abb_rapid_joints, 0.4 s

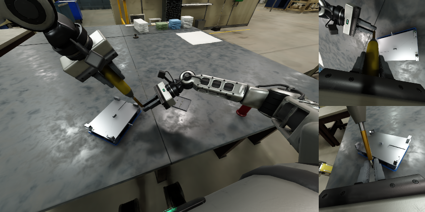R joints 54 49 -66 97 -58 51 -69, 444 -68 103, 0 88 -47, 100 0 1, 13. L joints 120 31 -104 109 103 -59 91, 443 13 259, 29 -36 -89, -17 89 -42, 34. Torso joints 343. Base. Head -18 47. Camera 116 -25 456, 65 -21 -73, -31 -95 0
T_ROB_R: MoveAbsJ [53.6,49.3,-66.2,97.2,-58.2,51.3,-68.7], vmax, fine, tool0;
T_ROB_R: g_MoveTo 13.2;
T_ROB_L: MoveAbsJ [120.1,30.7,-104.2,108.7,102.9,-59.0,91.3], vmax, fine, tool0;
T_ROB_L: g_MoveTo 33.6;
Set_torso [343.1];
Set_base [0.0,0.0,0.0];
Set_head [-18.2,46.9];

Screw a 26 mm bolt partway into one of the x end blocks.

T_ROB_R: MoveAbsJ [52.8,51.9,-64.7,96.8,-56.0,53.6,-71.2], vmax, fine, tool0;
T_ROB_L: MoveAbsJ [127.6,31.0,-106.1,114.8,105.3,-70.3,92.4], vmax, fine, tool0;
T_ROB_L: g_MoveTo 0.0;
Set_torso [344.7];
Set_head [-18.1,46.9];
